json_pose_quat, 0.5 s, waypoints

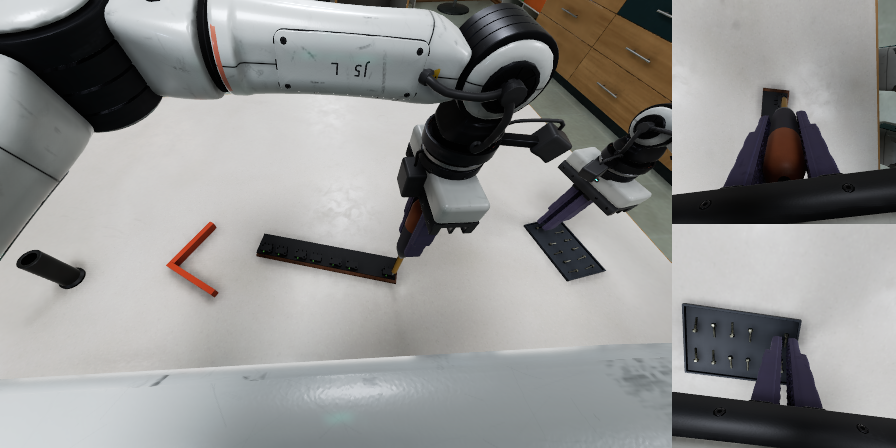R 451 -517 31, 0 0 -100, 98 19 0, 7. L 343 -134 172, 0 0 -100, -100 0 0, 32. Base. Camera 141 -4 523, 56 -3 -83, -5 -100 0
{"right": {"position": [0.451, -0.517, 0.031], "rotation": [0.001, -0.638, -0.770, -0.001], "gripper": 0.007}, "left": {"position": [0.343, -0.134, 0.172], "rotation": [0.001, -0.706, 0.709, -0.002], "gripper": 0.032}, "base": [0.000, 0.000, 0.000]}

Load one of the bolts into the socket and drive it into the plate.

{"right": {"position": [0.451, -0.517, 0.032], "gripper": 0.008}, "left": {"position": [0.343, -0.134, 0.168], "gripper": 0.022}}
